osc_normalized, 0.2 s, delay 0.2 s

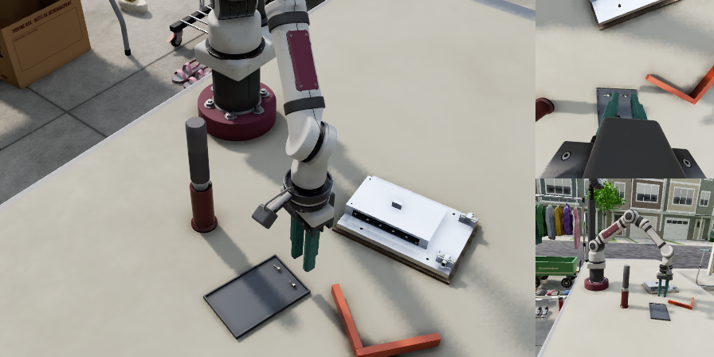R 377 -268 63, 0 1 -100, 96 -28 0, 21. Camera 715 -785 821, -45 57 -69, 77 63 1

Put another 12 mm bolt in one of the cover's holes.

[-0.006, -0.014, -0.061, 0.000, 0.000, 0.000, 0.47]
